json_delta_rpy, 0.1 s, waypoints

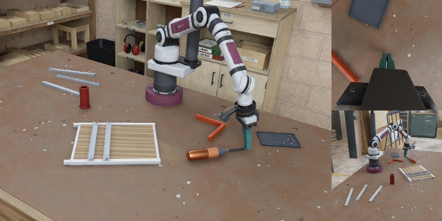R 200 470 32, -18 16 -97, 67 74 0, 2. Camera 1260 739 690, -77 -44 -46, -52 85 6

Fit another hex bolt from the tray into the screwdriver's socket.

{"arm": {"position": {"x": -3.0, "y": -4.4, "z": 0.9}, "rotation": {"roll": 0.0, "pitch": 0.0, "yaw": 1.1}, "grip": 0.00}}
